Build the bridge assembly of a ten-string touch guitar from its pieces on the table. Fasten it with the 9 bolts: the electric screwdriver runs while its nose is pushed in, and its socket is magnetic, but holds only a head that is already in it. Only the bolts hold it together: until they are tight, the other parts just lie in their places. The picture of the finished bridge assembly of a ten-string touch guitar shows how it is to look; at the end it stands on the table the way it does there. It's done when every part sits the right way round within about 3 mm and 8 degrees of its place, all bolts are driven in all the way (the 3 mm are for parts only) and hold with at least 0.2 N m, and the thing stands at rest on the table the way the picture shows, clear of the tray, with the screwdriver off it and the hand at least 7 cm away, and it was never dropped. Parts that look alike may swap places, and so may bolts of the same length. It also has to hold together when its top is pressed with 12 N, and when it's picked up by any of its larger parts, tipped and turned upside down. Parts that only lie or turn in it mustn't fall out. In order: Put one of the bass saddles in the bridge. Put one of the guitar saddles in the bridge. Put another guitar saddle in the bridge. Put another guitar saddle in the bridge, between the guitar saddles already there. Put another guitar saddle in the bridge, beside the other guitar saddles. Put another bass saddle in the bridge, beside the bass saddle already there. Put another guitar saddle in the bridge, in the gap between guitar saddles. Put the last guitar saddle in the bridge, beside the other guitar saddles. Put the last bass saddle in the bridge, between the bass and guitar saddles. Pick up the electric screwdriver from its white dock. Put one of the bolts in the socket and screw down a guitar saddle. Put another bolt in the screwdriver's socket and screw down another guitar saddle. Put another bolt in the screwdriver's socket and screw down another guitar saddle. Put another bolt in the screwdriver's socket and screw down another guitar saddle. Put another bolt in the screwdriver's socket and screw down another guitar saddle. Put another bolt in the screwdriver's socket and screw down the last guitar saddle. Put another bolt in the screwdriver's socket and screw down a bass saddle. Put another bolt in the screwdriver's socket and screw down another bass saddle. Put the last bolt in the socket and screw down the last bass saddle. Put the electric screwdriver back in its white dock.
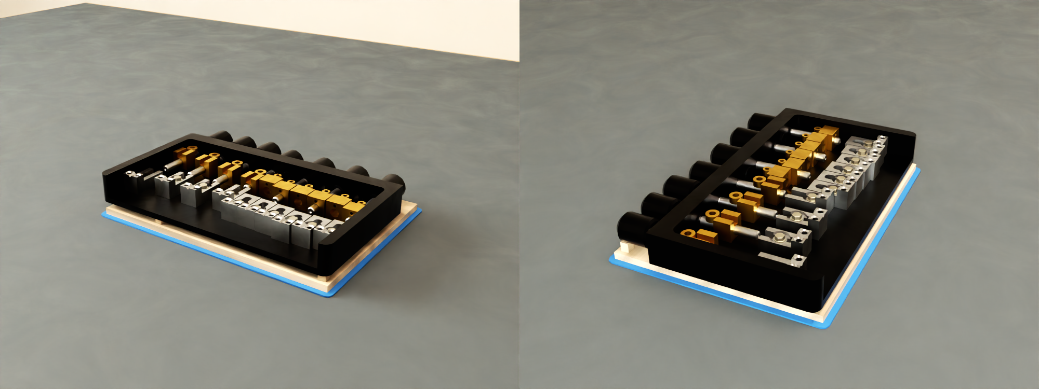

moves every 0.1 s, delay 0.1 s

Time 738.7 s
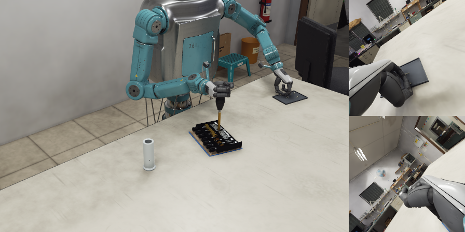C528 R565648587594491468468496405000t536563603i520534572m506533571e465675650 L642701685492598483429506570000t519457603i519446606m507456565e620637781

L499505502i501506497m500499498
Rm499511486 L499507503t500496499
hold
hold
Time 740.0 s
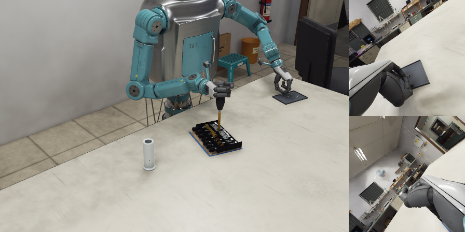C528 R565648587594491468468496405000t536563603i520534572m506533571e465675650 L641698686492598484429506570000t518457604i520447607m507455563e621634782

hold
hold
hold
L500497500t500498499i500504497m500500502
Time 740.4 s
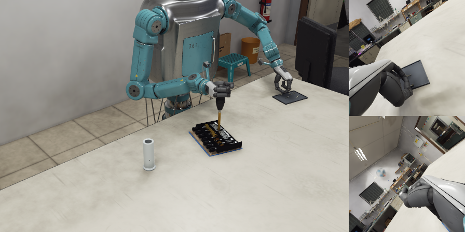C528 R565648587594491468468496405000t536563603i520534572m506533571e465675650 L641698686492598484429506570000t518457604i520447607m507455563e621634782

L502493500t500504501i500498499m500501507
L514494498501501501500t500509502i499494500m500501507
L529497496501501502500
L533499496501501502500i499496501
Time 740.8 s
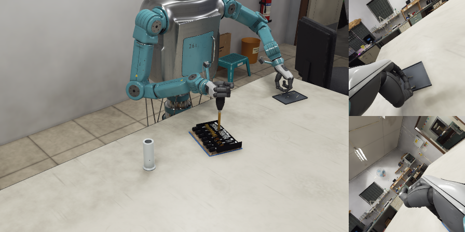C528 R565648587594491468468496405000t536563603i519534572m506533571e465675650 L643696686492598484429505571000t518460605i519445607m507456568e622632781

L527500497501502501500m500500502
L515500498
Lm500500502
Lm500500502
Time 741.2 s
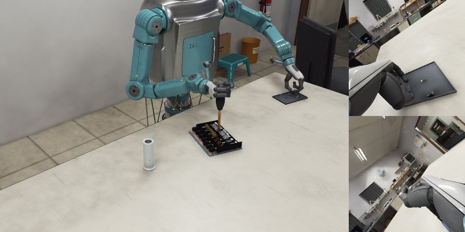C528 R565648587594491468468496405000t536563603i519534572m506533571e465675650 L654695684489598486431503572002t518465606i518441608m507456571e626631777

Lm500500502
L500500500m500500502
Rm500511486
hold
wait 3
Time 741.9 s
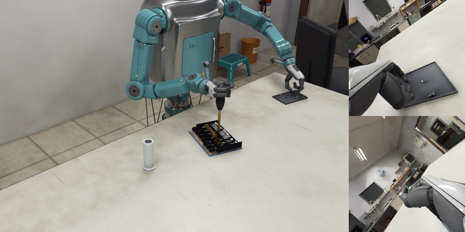C528 R565648587594491468468496405000t536563603i519534572m505533571e465675650 L654696684489598486431503572002t518466606i518441608m507457574e626631777

hold
hold
hold
hold
hold
hold
hold
hold
hold
hold
hold
hold
hold
hold
Rm500510485
hold
hold
hold
hold
hold
Rm500511486
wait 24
Rm501511487
hold
hold
hold
hold
Rm500511486
hold
hold
L501500497500504500500
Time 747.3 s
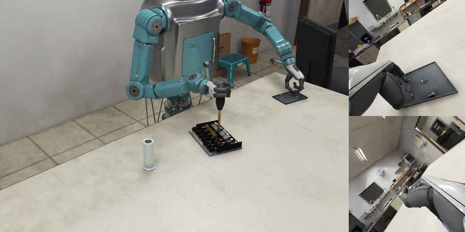C528 R565648587594491468468496405000t536563603i519534572m506533571e465675650 L654696684489598486431503572002t518466606i518441608m507457574e626631777

L502499493500509500500
L503499490499512500500
L502501491500513500500
L502501494500508500500
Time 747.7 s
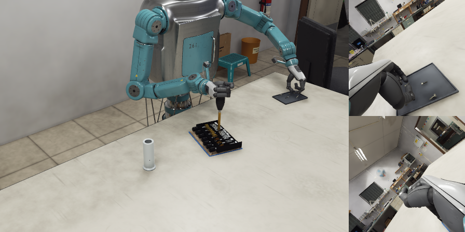C528 R565648587594491468468496405000t536563603i519534572m506533571e465675650 L655696681487598487441503581002t518466606i518441608m507457574e627631775

L501500498500503500500
hold
hold
hold
Rm500511486
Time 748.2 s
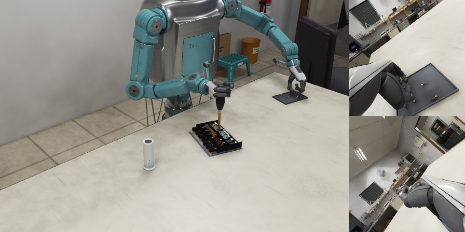C528 R565648587594491468468496405000t536563603i519534572m506533571e465675650 L655696680487598488445503584002t518466606i518441608m507457574e628631774

hold
hold
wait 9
L493501503
L482502507
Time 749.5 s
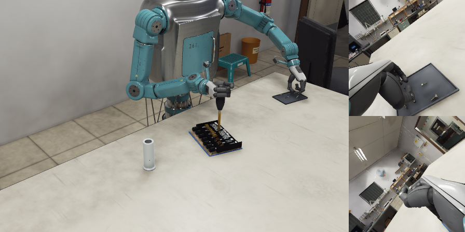C528 R565648587594491468468496405000t536563603i519534572m505533571e465675650 L655696680487598488445503584002t518466606i518441608m507457574e628631774

L472504511
L465507513500499500500
L471509511
L485509505
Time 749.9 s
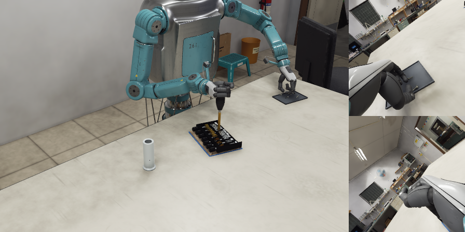C528 R565648587594491468468496405000t536563603i519534572m505533571e465675650 L643698685487598488445503583002t518466606i518441608m507457574e626629779

L497508501
L500507501
L500506501
L500507501t499501501
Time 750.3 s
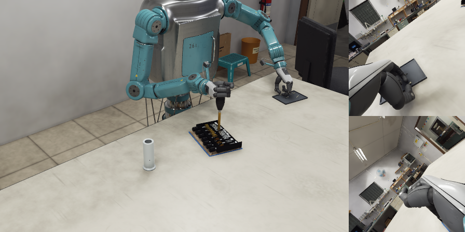C528 R565648587594491468468496405000t536563603i519534572m505533571e465675650 L641700686487598488444503583001t518465605i518441608m507457574e624630780

L501508501
L501508501t499502503
L501508501t499502502i500501499
Lt500499501i501503498m500500499
Lt500496500i501506497m500500497
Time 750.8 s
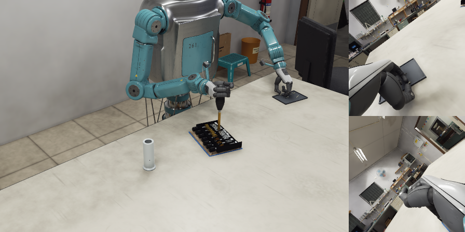C528 R565648587594491468468496405000t536563603i519534572m505533571e465675650 L641701686487598487445504583001t518465603i518441608m507457574e624631780

Lt500494500i501507497
Lm500500497
Lt500497502m500500497
Lt500499503i500501500m500500497
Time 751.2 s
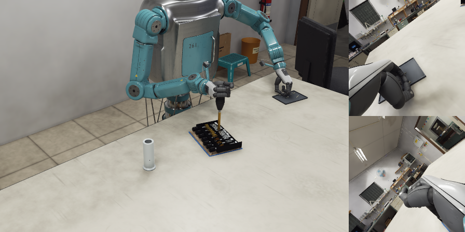C528 R565648587594491468468496405000t536563603i519534572m505533571e465675650 L641702686487598487445504583000t518460601i519447605m507457571e624631780

Lt500498502i500502500m500500497
Lt500500502i500501500m500500497
Lt500498501i500502499m500500497
Lm500500497
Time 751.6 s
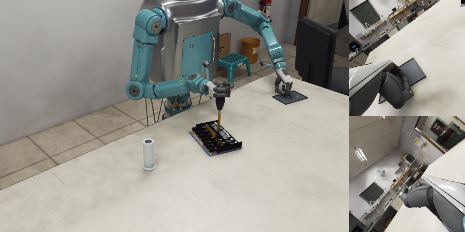C528 R565648587594491468468496405000t536563603i519534572m505533571e465675650 L641701686487598487445504583000t519460601i519447605m507456566e624631780

Rm500510485 Lt500497502i501504499
Lm500499498
hold
Lt500497501
Lt500496501i500504498
hold
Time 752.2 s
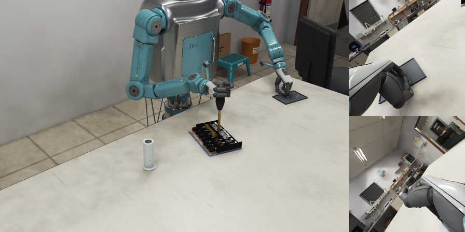C528 R565648587594491468468496405000t536563603i519534572m505533571e465675650 L641701686487598487444504583000t519459602i520447606m507455563e624631780

hold
Rm500511486
hold
L501506501
L501504500
L501501500
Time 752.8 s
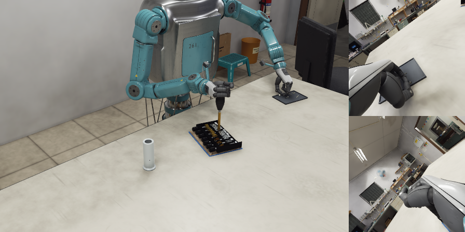C528 R565648587594491468468496405000t536563603i519534572m505533571e465675650 L641701686487598487445504583000t518459602i519447606m507455563e624631780

L501498500t500496500i501505498
L501494500
L501490499t500495498i501505497
L500491499i501506497
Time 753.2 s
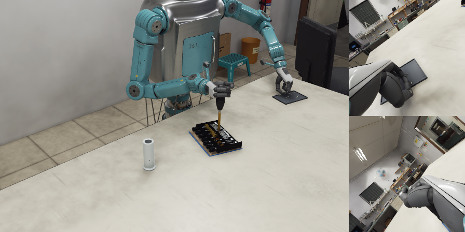C528 R565648587594491468468496405000t536563603i519534572m505533571e465675650 L641699686487598488444503583000t518458604i519448607m507455563e624630780

L500495500
hold
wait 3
L500500500
L500497500t500498499i500503498m500500502
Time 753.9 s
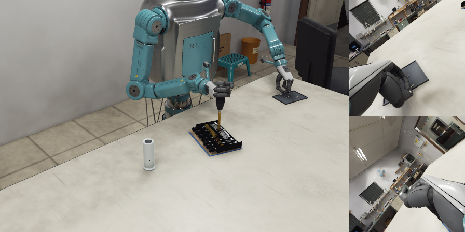C528 R565648587594491468468496405000t536563603i519534572m505533571e465675650 L641697686487598488444503583000t518458604i519448607m507455563e625628780

L503493499t500503501i500497500m499500504
Rm501511486 L518494493t500507502i499493501m499500507
L533497487500501500500t500507502i499493501m500501505
L535500487m500500503
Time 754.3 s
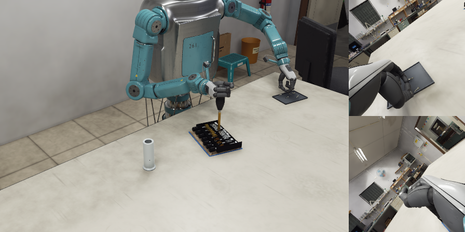C528 R565648587594491468468496405000t536563603i519534572m506533571e465675650 L646695684487598488445503583000t518462605i519444608m506456568e626628779

L527501490m500500502
L515501495m500500502
L505501498m500500502
Lm500500502
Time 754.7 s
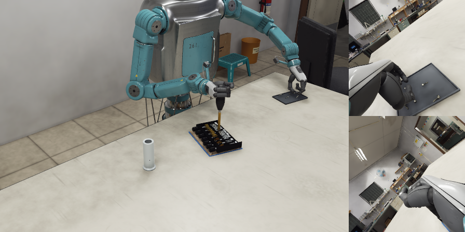C528 R565648587594491468468496405000t536563603i519534572m506533571e465675650 L656696680487598488445503584002t518466606i518440608m506456571e628631774

Lm500500502
Lm500500502
Rm500511487 Lm500500502
hold
hold
hold
hold
hold
Rm500511486
hold
hold
hold
hold
hold
Ri503510485
hold
hold
hold
hold
hold
hold
hold
Ri502510484
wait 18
Rm500510485
hold
hold
hold
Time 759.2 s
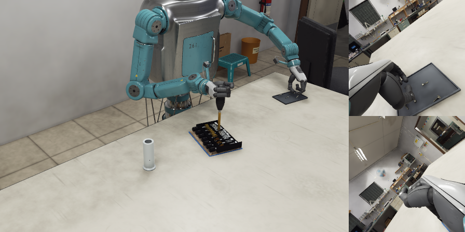C528 R565648587594491468468496405000t536563603i520534572m505533571e465675650 L656696680487598488445503584003t518466606i518440608m506456574e628631774

hold
hold
Rm500511486
hold
Ri502510484
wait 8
L500500500500501500500
L499499499500507500500
L498498497500515501500
L497498495501523501500
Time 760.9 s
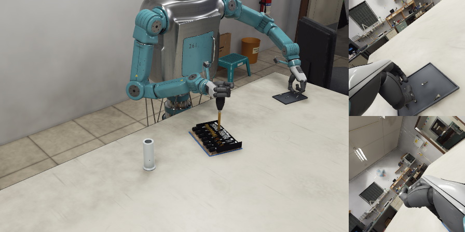C528 R565648587594491468468496405000t536563603i519534572m505533571e465675650 L656696680486598489451503587003t518466606i518440608m506456574e628631773

L497498493502529501500
L496498492502532500500
L495498492501533500500
Rm501511486 L494499492502533500500
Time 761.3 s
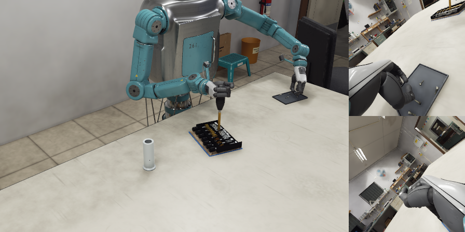C528 R565648587594491468468496405000t536563603i519534572m505533571e465675650 L654695677483598498491500600003t518466606i518440608m506456574e631632766

L495499491502533500500
L495500491502533500500
L495501492502532499500
L495502492502532498500
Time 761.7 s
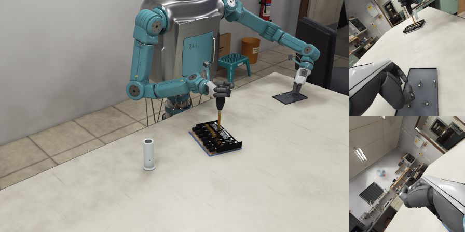C528 R565648587594491468468496405000t536563603i519534572m506533571e465675650 L652695674483598508533498594003t518466606i518440608m506456574e634637752

L495502493502532498500
L496502494502526499500
L497502495501519499500
L499501498501511499500
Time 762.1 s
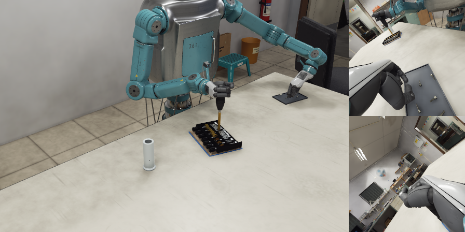C528 R565648587594491468468496405000t536563603i519534572m506533571e465675650 L650696671491598516573495568003t518466606i518440608m506456574e635638737

hold
Rm500511487 L500500500500500500500
hold
hold
hold
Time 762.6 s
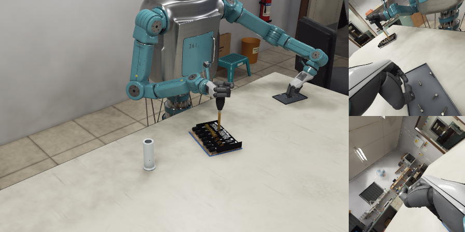C528 R565648587594491468468496405000t536563603i519534572m506534571e465675650 L650696670493598517577495564003t518466606i518440608m506456574e635637733

Rm500511486
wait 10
L502501509500499500500
L504502522500498500500
L507504533500497500500
L509507537500496500500
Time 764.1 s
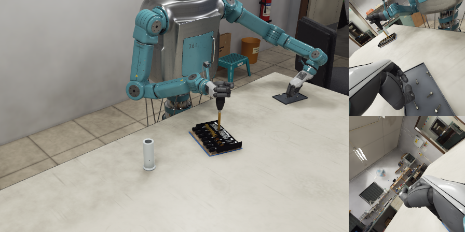C528 R565648587594491468468496405000t536563603i519534572m505534571e465675650 L651696675492598517576495565003t518466606i518440608m506456574e635637737

L508508527
L504508512
L501507502
L500506499
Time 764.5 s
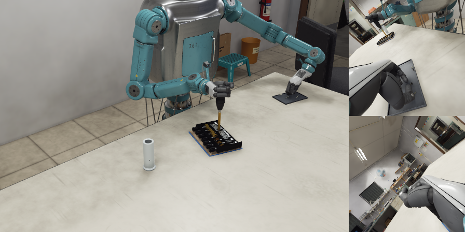C528 R565648587594491468468496405000t536563603i519534572m505534571e465675650 L654699686492598516574495568003t518466606i518440608m506456574e635637746

L500506500500499500500
L500506500
L499506501500500500500
L500506501
